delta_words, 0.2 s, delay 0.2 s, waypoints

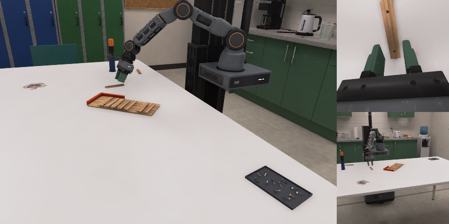R -260 427 1392, -37 90 -21, -50 0 86, 36. Base. Camera 469, 1 41 91, 100 -3 0

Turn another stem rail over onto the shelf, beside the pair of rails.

R right 1 down 20 tipaway 0 B499500500
